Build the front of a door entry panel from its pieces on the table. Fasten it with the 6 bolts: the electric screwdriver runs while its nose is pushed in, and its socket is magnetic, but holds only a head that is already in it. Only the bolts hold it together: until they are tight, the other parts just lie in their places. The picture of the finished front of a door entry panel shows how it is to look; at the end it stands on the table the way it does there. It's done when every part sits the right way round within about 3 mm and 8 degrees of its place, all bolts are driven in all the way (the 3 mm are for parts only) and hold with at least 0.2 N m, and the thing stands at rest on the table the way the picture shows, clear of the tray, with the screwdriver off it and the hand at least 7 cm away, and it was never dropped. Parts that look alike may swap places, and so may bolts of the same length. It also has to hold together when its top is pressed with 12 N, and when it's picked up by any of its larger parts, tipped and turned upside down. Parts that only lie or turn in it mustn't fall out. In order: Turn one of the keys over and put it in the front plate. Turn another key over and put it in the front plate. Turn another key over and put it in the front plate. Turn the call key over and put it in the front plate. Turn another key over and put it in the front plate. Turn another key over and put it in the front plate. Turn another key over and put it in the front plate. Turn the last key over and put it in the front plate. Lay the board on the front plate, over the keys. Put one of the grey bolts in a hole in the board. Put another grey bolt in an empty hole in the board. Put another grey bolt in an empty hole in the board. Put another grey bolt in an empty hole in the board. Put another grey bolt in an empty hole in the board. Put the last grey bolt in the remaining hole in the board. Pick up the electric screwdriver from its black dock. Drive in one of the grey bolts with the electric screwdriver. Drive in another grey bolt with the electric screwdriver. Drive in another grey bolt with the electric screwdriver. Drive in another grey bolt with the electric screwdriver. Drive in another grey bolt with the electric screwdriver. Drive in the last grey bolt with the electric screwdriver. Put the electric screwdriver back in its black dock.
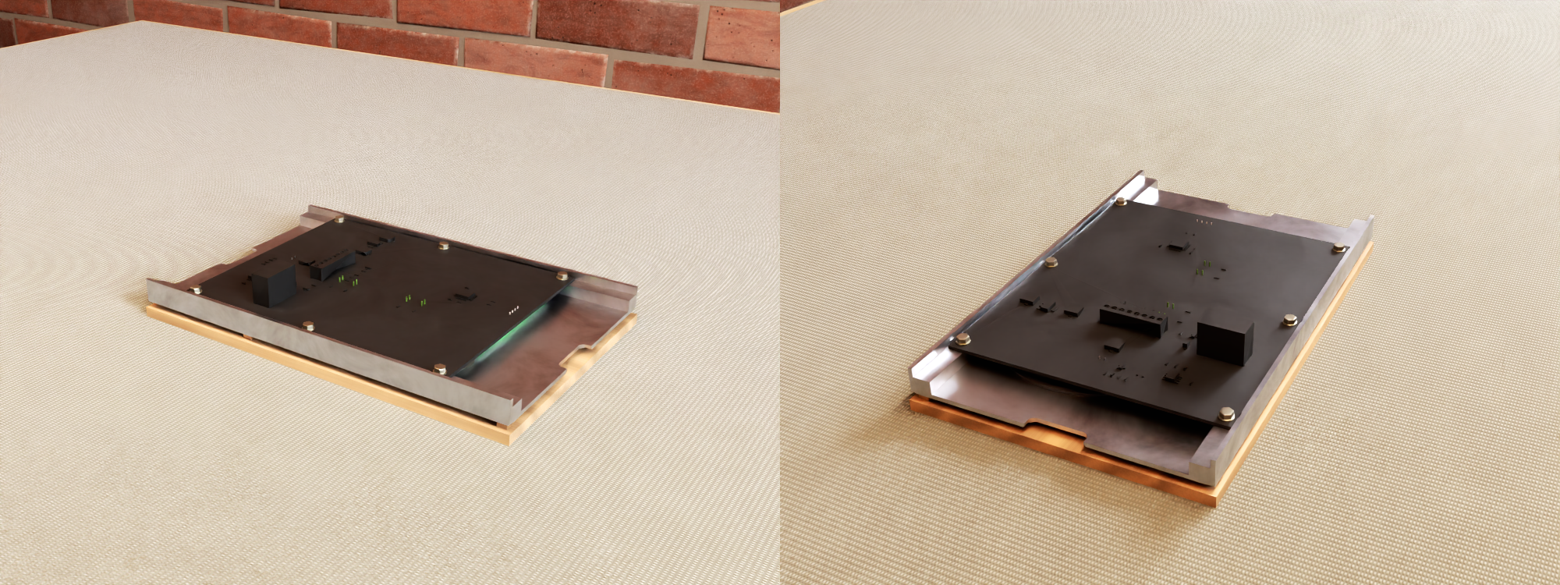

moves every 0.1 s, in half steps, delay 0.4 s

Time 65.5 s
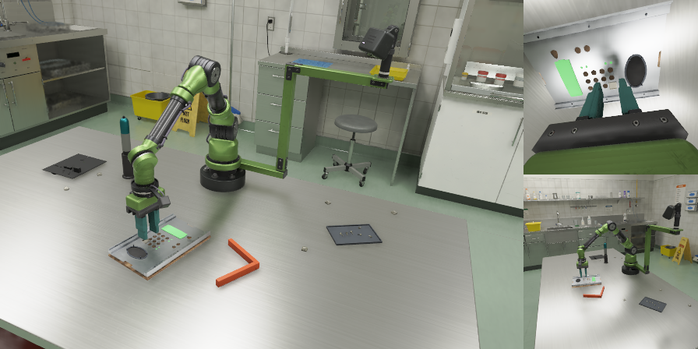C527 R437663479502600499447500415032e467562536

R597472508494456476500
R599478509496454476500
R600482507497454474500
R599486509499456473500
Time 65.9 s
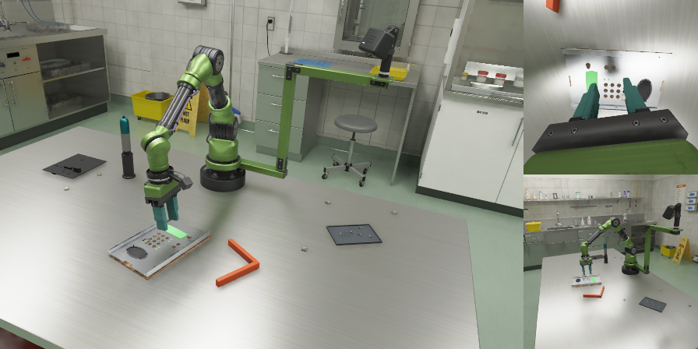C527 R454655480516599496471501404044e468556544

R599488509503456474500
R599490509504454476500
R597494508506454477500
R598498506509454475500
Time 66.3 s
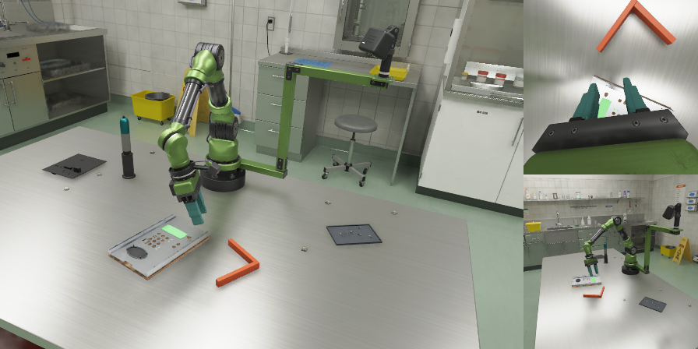C527 R476651482535594502506500400044e469555545

R598502506511454476500
R596508506512454478500
R596510504514456479500
R596512504516456479500
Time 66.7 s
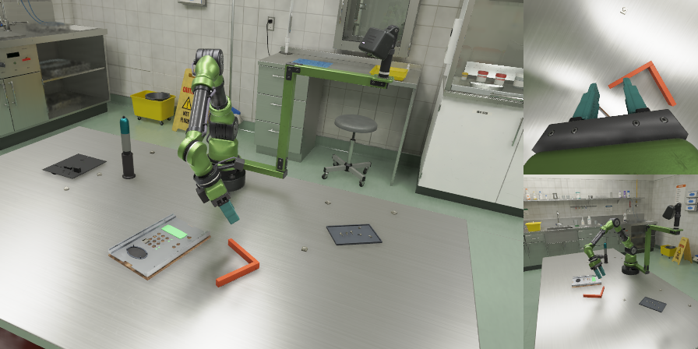C527 R498649484547586521540501408044e470559538

R594516505517456482500
R592522504517456484500
R591526502518456486500
R582532502518462488500
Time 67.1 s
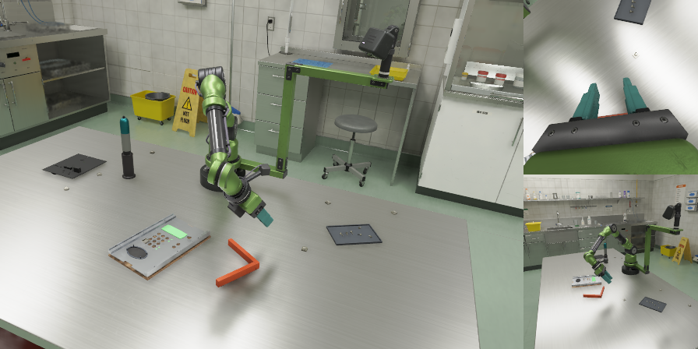C527 R519651485548574547569501428044e474572524

R570536503515468490500
R547540503512478495500
R529542502507488498500
R513534499
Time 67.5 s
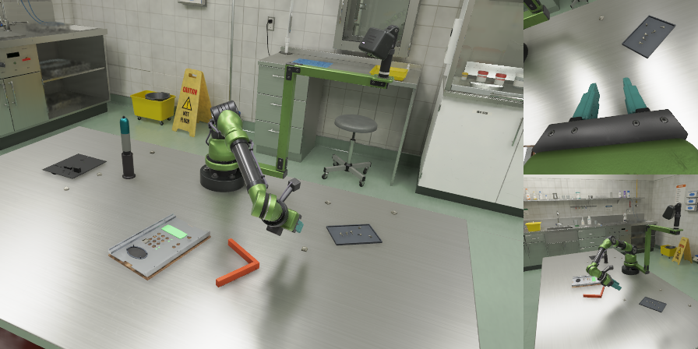C527 R538657485536561571589501454044e488595512

R504522499
R501510498500500500500
R501504498
hold
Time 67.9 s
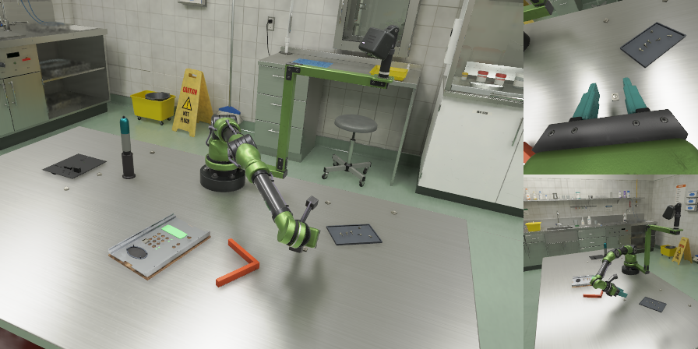C527 R546665486529556578594501465044e498612509

hold
hold
hold
hold
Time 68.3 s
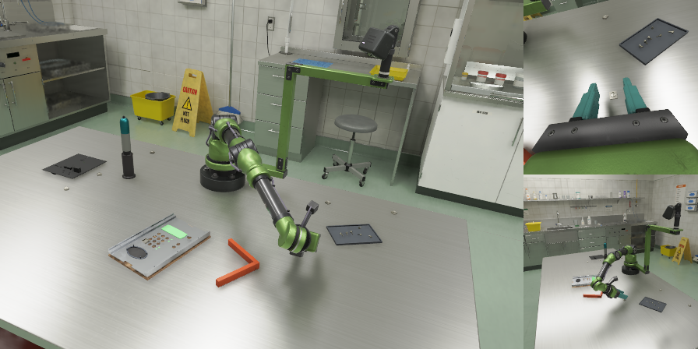C527 R546667486529556578594501465044e498614509

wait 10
R500500500500500500496
R500506500
R500512500
R500520500500498500500
R498524499500498500496
R498522499
R500516500500500500496
R501510498
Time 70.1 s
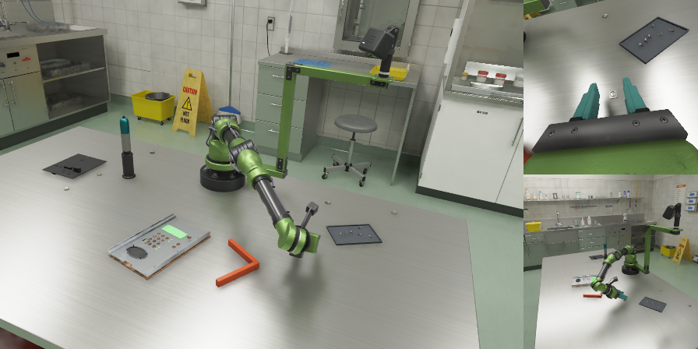C527 R546668486529556578594501465040e499616509

R501506498500500500496
hold
R500504500500500500497
hold
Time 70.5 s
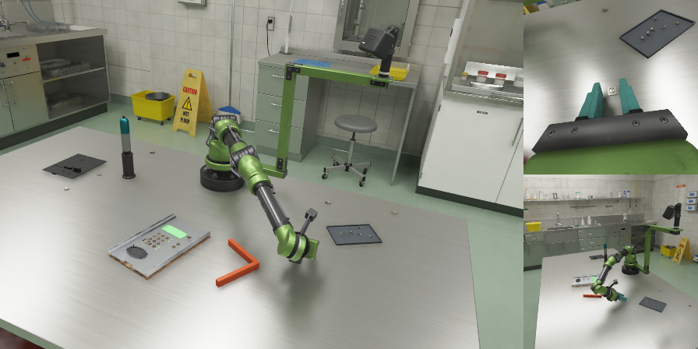C527 R546673486528556578594500466032e499620509

hold
hold
hold
R498502501
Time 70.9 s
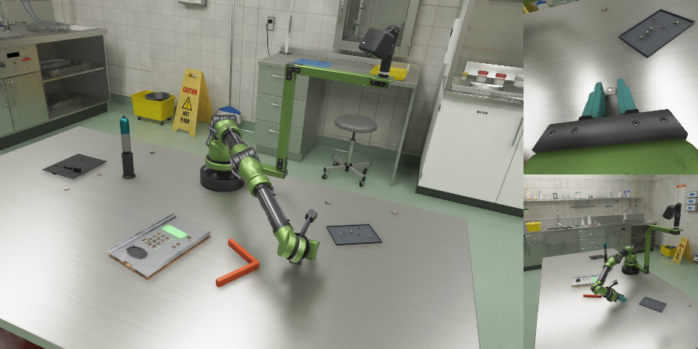C527 R546673485529555578594500466024e500621509

R498500501
R500500500
hold
R500500500
hold
R500500500500500500497
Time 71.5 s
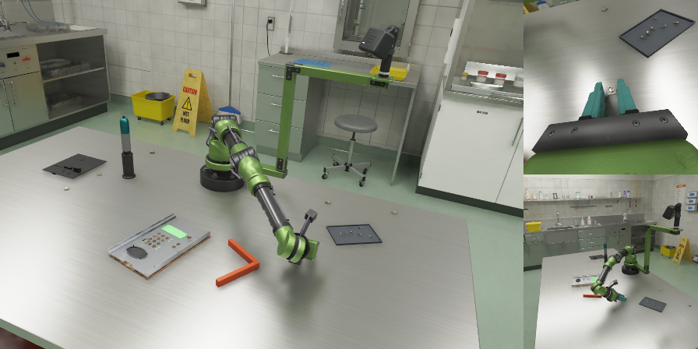C527 R546673486528555578594500466025e499620509

R500500500500500500496
R500500500500500500508
R500500500500500500497
hold
hold
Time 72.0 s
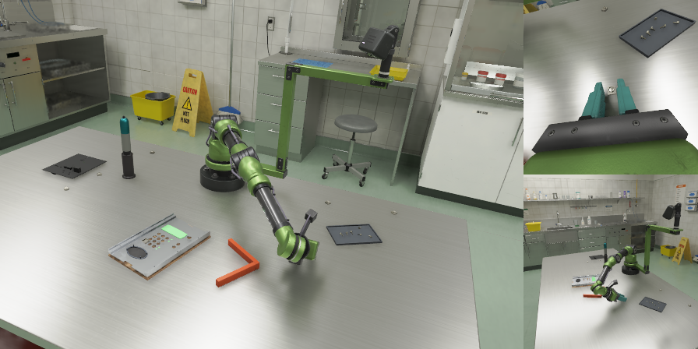C527 R546673486528555578594500466020e499620509

hold
R500500500500500500497
hold
R500500500500500500497
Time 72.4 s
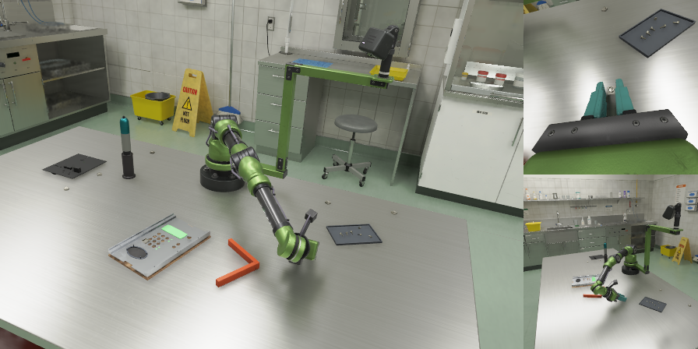C527 R546673486528555578594500466017e499620509

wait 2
R500496500500500500496
R500488500500500500508
R500480500
R500478500
R500484500
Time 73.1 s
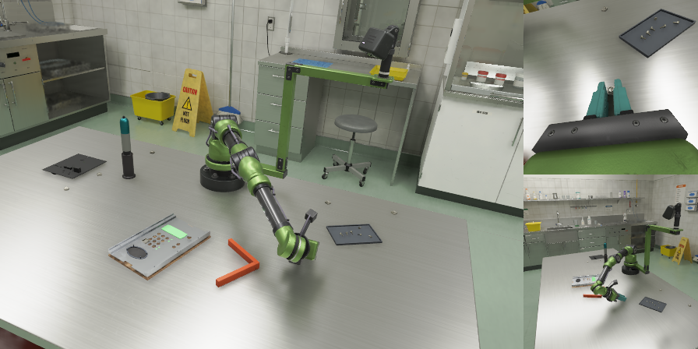C527 R546673486528555578594500466015e499620509

R500492500
hold
hold
hold
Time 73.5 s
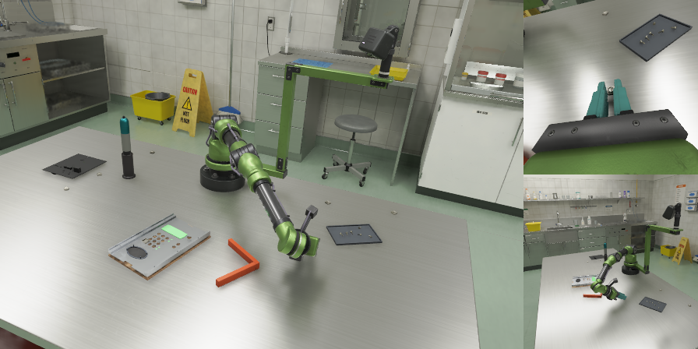C527 R546669486528555578594500466015e499616509

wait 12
R498500499
R494490498496502501500
R488476499493504502500
R471462494483508508500
R451452491474514512500
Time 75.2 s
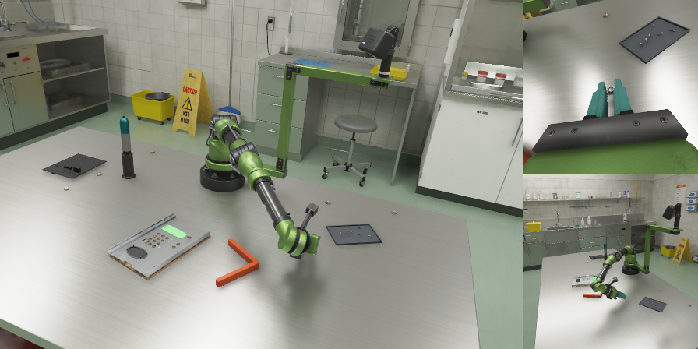C527 R546668486528555578594500466015e499616509

R433450488464520517500
R421454487459522522500
R411464484456524525500
R406476480455526529500
